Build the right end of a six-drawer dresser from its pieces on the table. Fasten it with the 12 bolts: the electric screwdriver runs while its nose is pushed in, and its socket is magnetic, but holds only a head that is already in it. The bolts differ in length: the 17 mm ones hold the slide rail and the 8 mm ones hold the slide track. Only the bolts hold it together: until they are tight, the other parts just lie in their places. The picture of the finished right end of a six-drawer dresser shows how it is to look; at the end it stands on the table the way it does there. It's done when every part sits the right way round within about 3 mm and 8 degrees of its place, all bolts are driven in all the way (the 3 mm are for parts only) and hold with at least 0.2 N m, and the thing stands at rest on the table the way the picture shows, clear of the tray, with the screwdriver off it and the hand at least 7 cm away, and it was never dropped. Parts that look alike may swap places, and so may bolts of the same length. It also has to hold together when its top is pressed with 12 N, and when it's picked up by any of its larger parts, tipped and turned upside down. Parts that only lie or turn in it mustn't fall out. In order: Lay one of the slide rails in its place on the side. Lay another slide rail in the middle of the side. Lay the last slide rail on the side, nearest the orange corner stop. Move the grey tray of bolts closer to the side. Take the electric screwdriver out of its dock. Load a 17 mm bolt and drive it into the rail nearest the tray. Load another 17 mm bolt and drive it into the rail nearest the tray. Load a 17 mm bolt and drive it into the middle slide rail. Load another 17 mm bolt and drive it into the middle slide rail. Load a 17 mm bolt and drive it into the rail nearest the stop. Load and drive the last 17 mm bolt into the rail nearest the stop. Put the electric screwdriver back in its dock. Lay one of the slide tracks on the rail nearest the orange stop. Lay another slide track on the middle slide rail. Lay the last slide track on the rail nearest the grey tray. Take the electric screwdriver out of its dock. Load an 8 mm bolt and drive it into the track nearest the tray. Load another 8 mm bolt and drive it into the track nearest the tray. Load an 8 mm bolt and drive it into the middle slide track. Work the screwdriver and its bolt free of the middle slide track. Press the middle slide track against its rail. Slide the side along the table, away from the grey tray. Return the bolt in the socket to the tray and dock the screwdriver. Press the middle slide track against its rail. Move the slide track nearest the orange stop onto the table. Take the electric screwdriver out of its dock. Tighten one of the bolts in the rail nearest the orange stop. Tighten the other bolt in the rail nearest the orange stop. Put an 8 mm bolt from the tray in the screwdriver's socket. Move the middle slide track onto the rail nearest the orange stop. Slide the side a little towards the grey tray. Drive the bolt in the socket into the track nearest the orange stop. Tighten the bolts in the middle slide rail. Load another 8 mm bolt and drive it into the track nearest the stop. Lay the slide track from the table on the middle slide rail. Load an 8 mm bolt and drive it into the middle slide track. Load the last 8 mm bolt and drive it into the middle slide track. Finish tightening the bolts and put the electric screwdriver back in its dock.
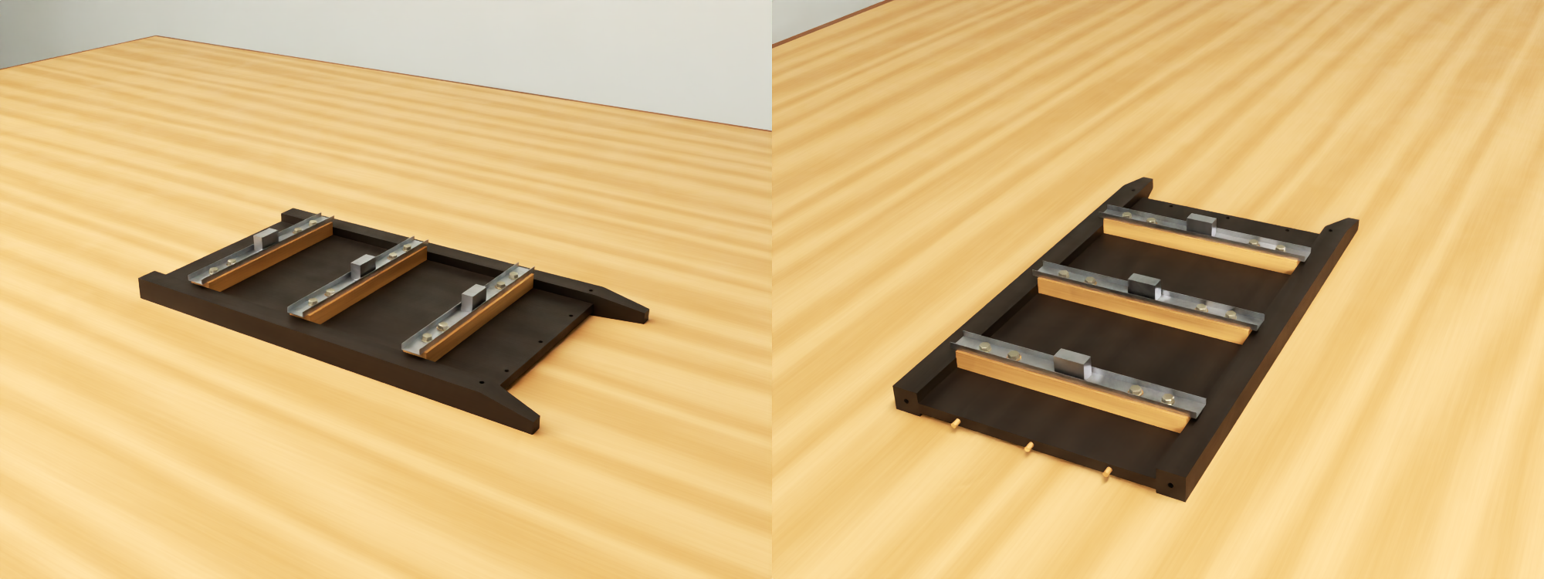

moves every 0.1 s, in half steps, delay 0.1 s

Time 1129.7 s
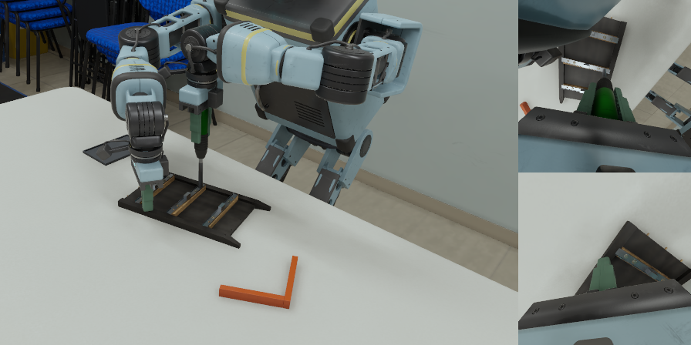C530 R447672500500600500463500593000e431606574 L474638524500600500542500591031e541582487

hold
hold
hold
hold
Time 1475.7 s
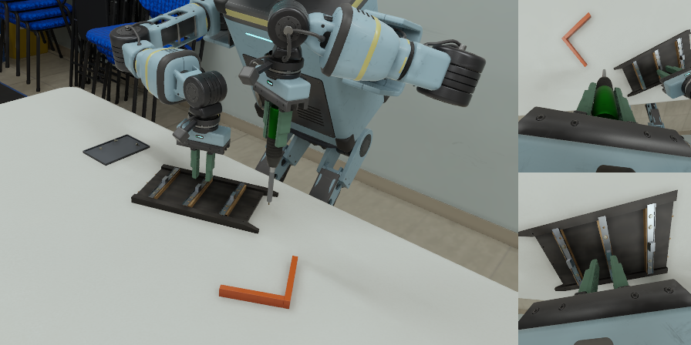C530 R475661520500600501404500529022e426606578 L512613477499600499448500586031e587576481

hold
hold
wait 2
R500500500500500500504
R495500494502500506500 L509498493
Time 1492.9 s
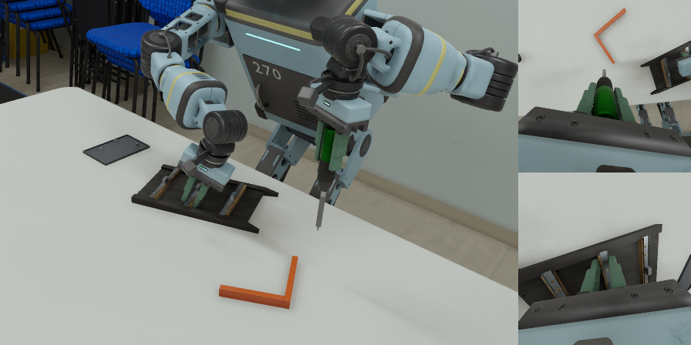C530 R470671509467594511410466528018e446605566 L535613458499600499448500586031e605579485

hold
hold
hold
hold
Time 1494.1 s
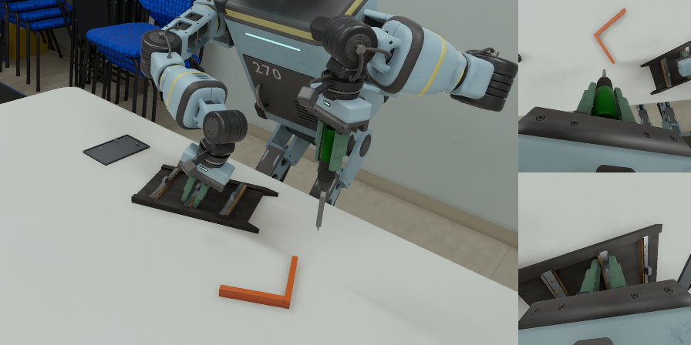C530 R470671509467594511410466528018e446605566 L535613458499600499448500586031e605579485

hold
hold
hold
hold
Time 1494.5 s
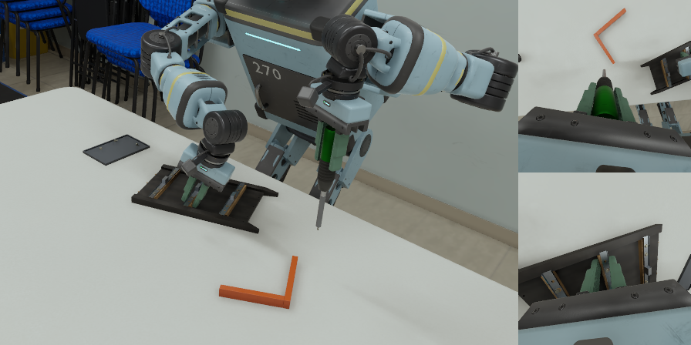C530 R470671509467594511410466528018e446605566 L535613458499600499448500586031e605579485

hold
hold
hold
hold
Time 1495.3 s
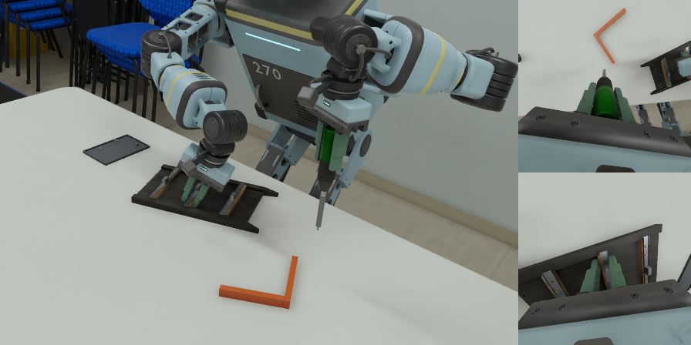C530 R470671509467594511410466528018e446605566 L535613458499600499448500586031e605579485

hold
hold
R500500500500500500497
hold
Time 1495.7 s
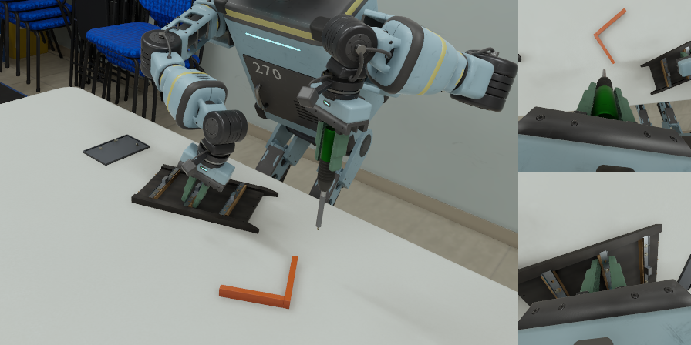C530 R470671509467594511410466528018e446605566 L535613458499600499448500586031e605579485

hold
hold
hold
hold
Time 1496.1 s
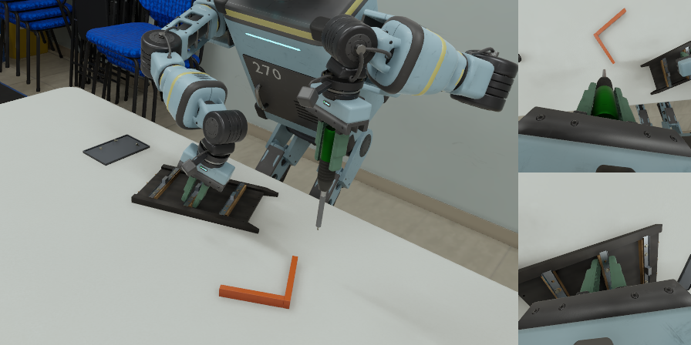C530 R470671509467594511410466528017e446605566 L535613458499600499448500586031e605579485

hold
hold
hold
hold
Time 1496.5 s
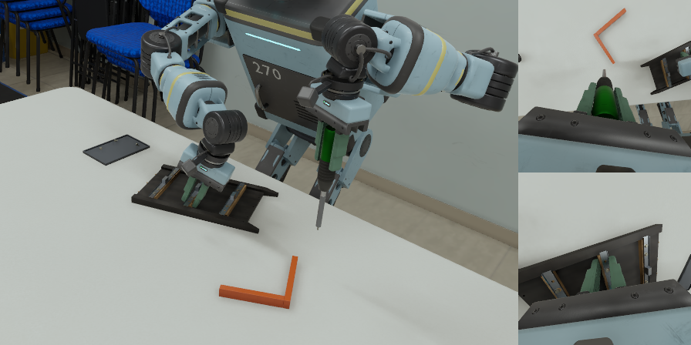C530 R470671509467594511410466528017e446605566 L535613458499600499448500586031e605579485

hold
hold
hold
hold
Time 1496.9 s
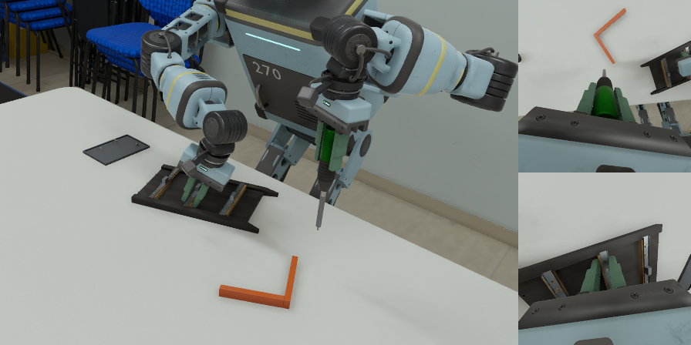C530 R470671509467594511410466528017e446605566 L535613458499600499448500586031e605579485

hold
hold
hold
hold
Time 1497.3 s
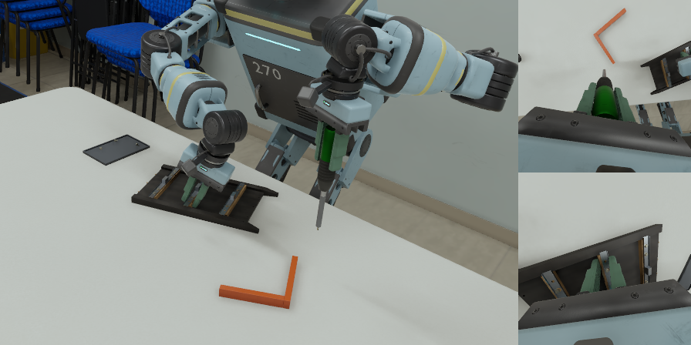C530 R470671509467594511410466528017e446605566 L535613458499600499448500586031e605579485

hold
hold
hold
hold
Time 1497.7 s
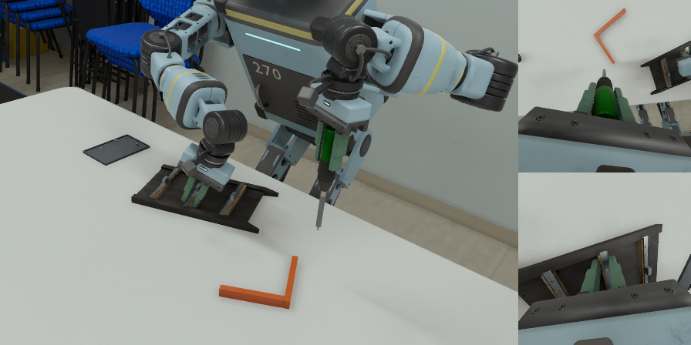C530 R470671509467594511410466528017e446605566 L535613458499600499448500586031e605579485

hold
hold
hold
hold
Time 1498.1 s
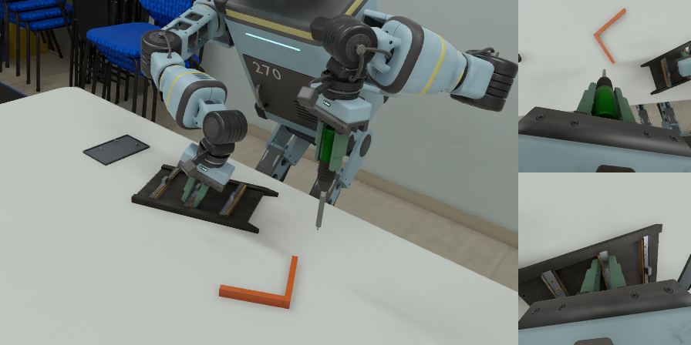C530 R470671509467594511410466528017e446605566 L535613458499600499448500586031e605579485

hold
hold
hold
hold
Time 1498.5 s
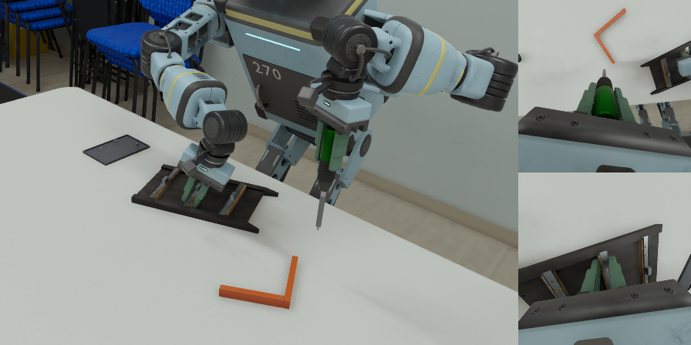C530 R470671509467594511410466528017e446605566 L535613458499600499448500586031e605579485

hold
hold
hold
hold
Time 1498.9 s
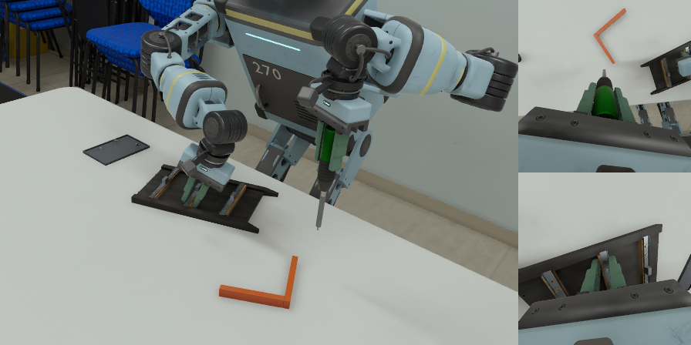C530 R470671509467594511410466528017e446605566 L535613458499600499448500586031e605579485

hold
hold
hold
hold
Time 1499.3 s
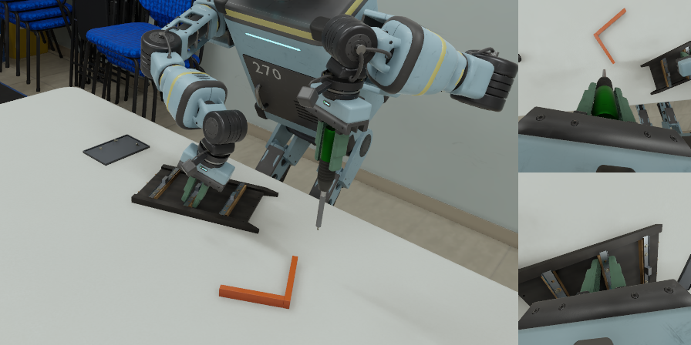C530 R470671509467594511410466528017e446605566 L535613458499600499448500586031e605579485

hold
hold
hold
hold
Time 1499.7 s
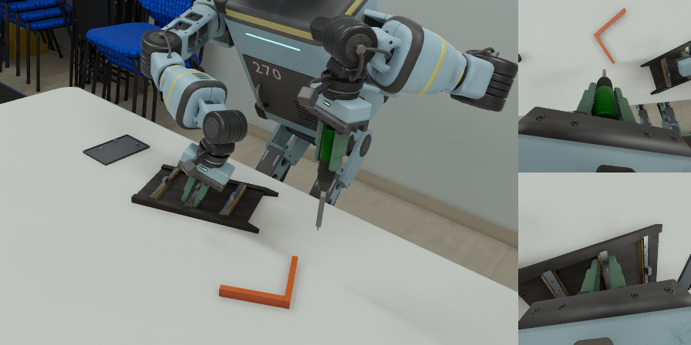C530 R470671509467594511410466528017e446605566 L535613458499600499448500586031e605579485

R500500500500500500496
R500500500500500500505
hold
hold
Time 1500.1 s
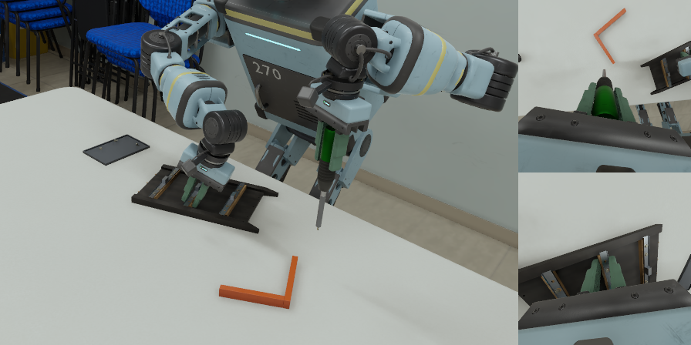C530 R470671509468594511410466528017e446605566 L535613458499600499448500586031e605579485

hold
hold
hold
hold
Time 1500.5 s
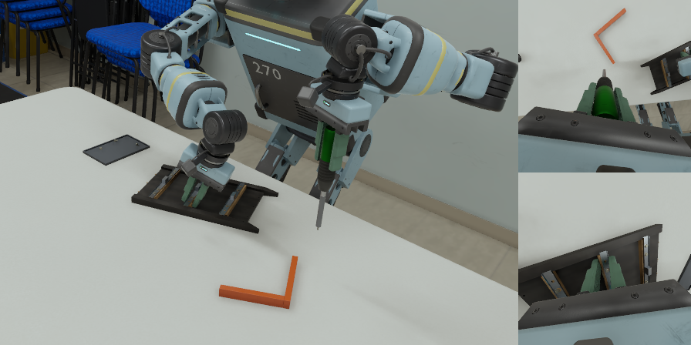C530 R470671509468594511410466528017e446605566 L535613458499600499448500586031e605579485

hold
hold
hold
hold
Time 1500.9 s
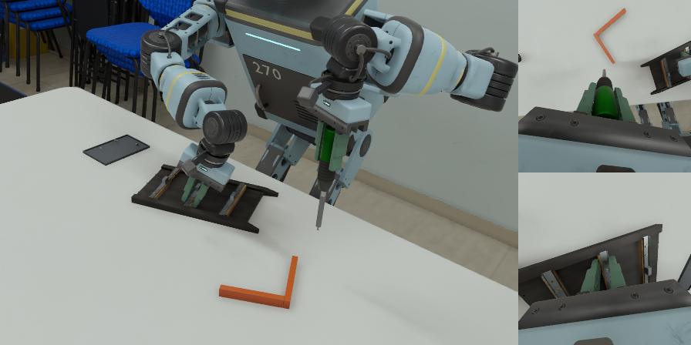C530 R470671509468594511410466528017e446605566 L535613458499600499448500586031e605579485

hold
hold
hold
hold
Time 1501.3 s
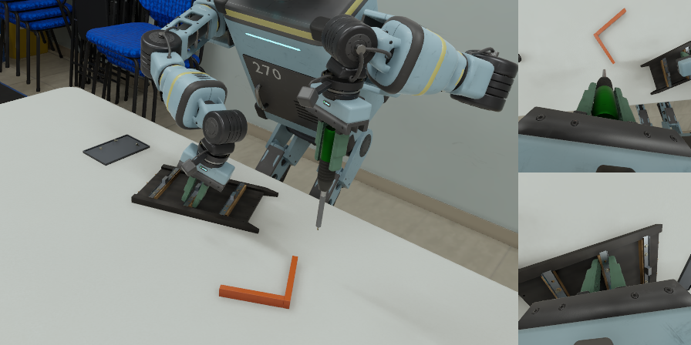C530 R470671509468594511410466528017e446605566 L535613458499600499448500586031e605579485

hold
hold
hold
hold
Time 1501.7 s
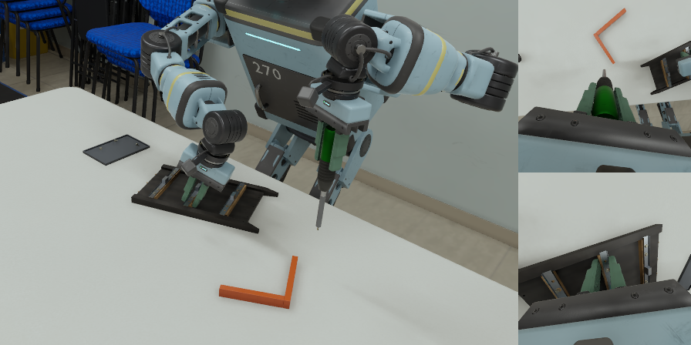C530 R470671509468594511410466528017e446605566 L535613458499600499448500586031e605579485

hold
hold
hold
hold
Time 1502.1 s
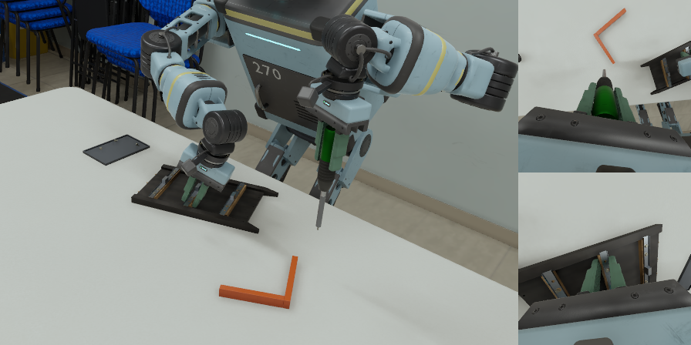C530 R470671509468594511410466528017e446605566 L535613458499600499448500586031e605579485

hold
hold
hold
hold
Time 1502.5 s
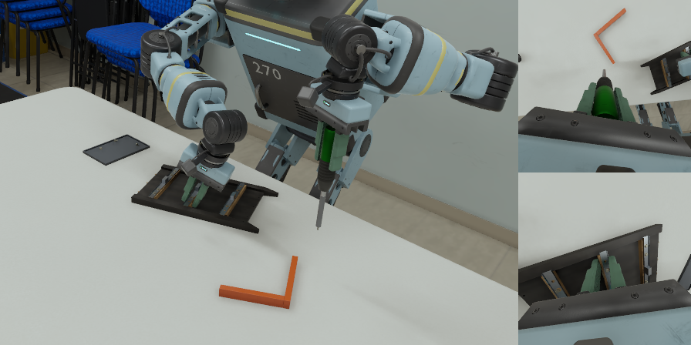C530 R470671509468594511410466528017e446605566 L535613458499600499448500586031e605579485

hold
hold
hold
hold
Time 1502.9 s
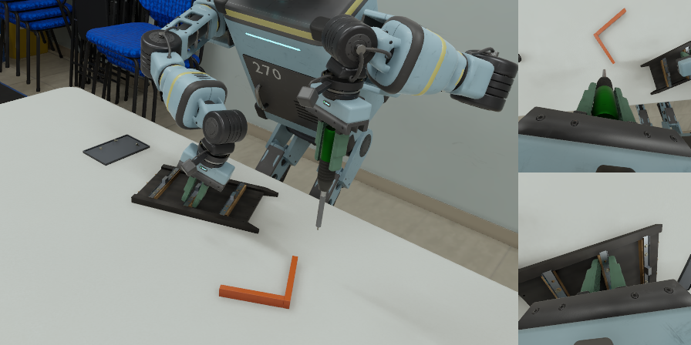C530 R470671509468594511410466528017e446605566 L535613458499600499448500586031e605579485

hold
hold
hold
hold
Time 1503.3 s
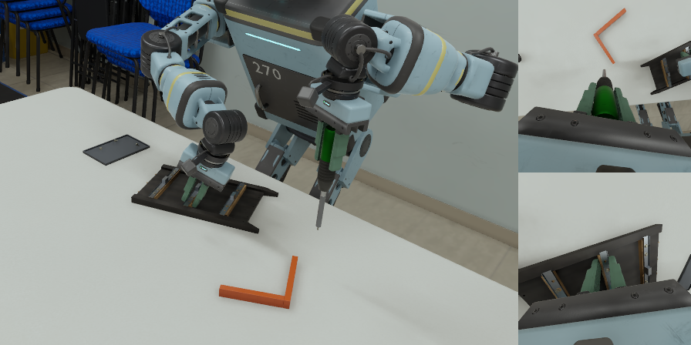C530 R470671509468594511410466528017e446605566 L535613458499600499448500586031e605579485

hold
R501500502500500500504
hold
hold
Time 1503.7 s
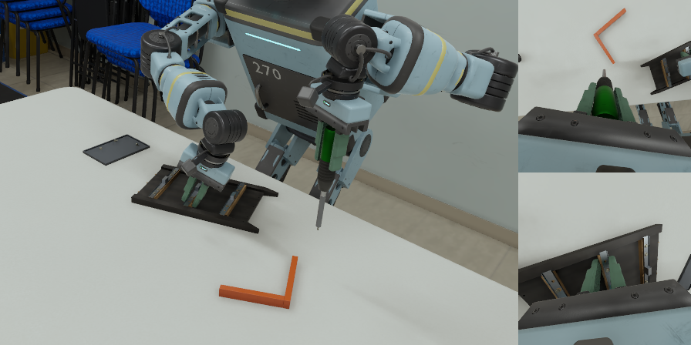C530 R470671509467594511410466528017e446605566 L535613458499600499448500586031e605579485

hold
hold
hold
hold
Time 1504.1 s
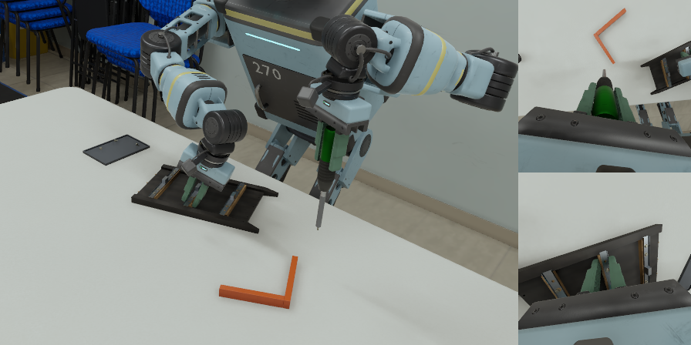C530 R470671509468594510410466528016e445605566 L535613458499600499448500586031e605579485

hold
hold
hold
hold
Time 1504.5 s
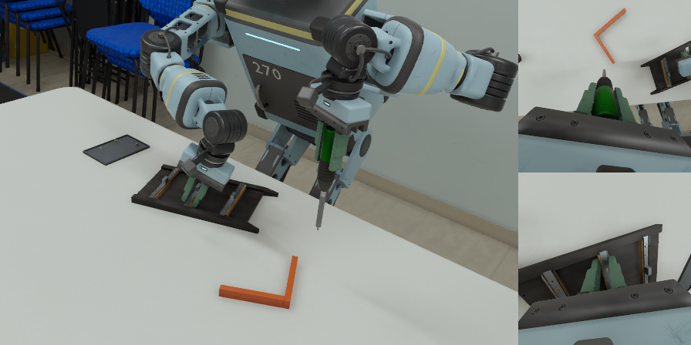C530 R470671509468594510410466528016e445605566 L535613458499600499448500586031e605579485

hold
hold
hold
hold
